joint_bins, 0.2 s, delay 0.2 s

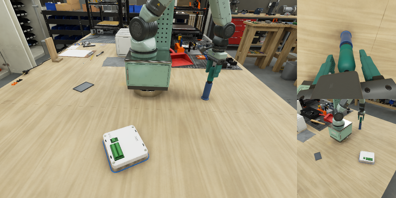R joints -55 35 28 122 -32 30 -1, 80 359 175, 0 0 -100, 95 32 0, 58. Camera 887 24 534, -82 -2 -57, -4 100 2

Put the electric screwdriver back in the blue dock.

138 114 140 124 142 145 116 156
